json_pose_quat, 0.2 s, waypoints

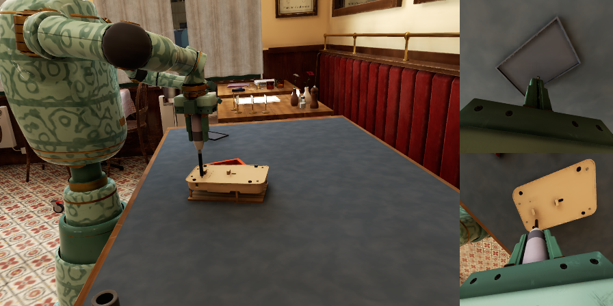R 405 -163 189, 0 2 -100, 94 -35 -1, 33. L 388 520 37, 0 0 -100, -7 -100 0, 2. Base. Camera 474 -1170 465, 2 95 -31, 100 -4 -6
{"right": {"position": [0.405, -0.163, 0.189], "rotation": [0.008, -0.820, -0.572, -0.006], "gripper": 0.033}, "left": {"position": [0.388, 0.520, 0.037], "rotation": [0.002, -0.999, 0.037, -0.002], "gripper": 0.002}, "base": [0.000, 0.000, 0.000]}

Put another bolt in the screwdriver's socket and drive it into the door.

{"right": {"position": [0.406, -0.163, 0.186], "rotation": [0.011, -0.820, -0.572, -0.009], "gripper": 0.023}, "left": {"position": [0.388, 0.520, 0.036], "rotation": [0.001, -0.999, 0.037, -0.002], "gripper": 0.000}}
